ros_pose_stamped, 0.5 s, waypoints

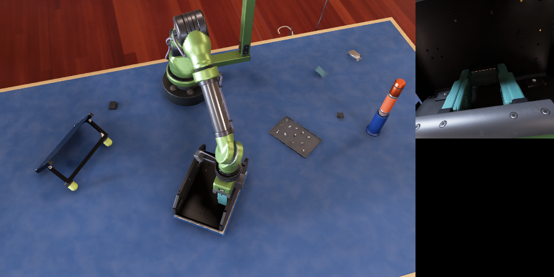R 456 11 36, 0 1 -100, -81 59 0, 43. Camera 962 -178 1086, -55 15 -82, 26 97 0
pose: {position: {x: 0.4555, y: 0.0114, z: 0.0360}, orientation: {x: -0.452, y: 0.892, z: 0.004, w: 0.002}}
gripper: {position: 0.0426}

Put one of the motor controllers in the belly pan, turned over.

pose: {position: {x: 0.4555, y: 0.0115, z: 0.0312}, orientation: {x: -0.452, y: 0.892, z: 0.003, w: 0.002}}
gripper: {position: 0.0367}
